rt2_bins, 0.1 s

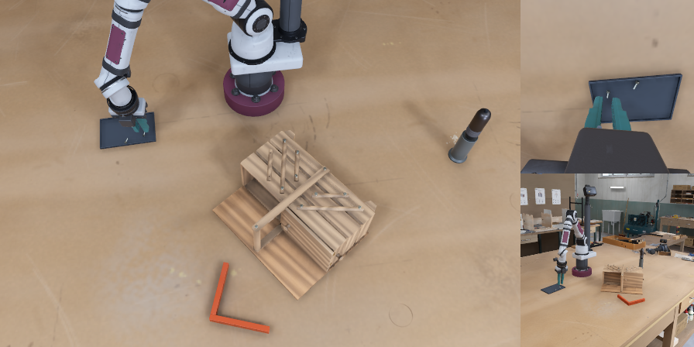R 110 -311 44, -20 4 -98, -16 -99 -1, 13. Camera 879 -82 1090, -49 5 -87, 13 99 -1

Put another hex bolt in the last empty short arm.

0 128 128 128 130 142 128 213
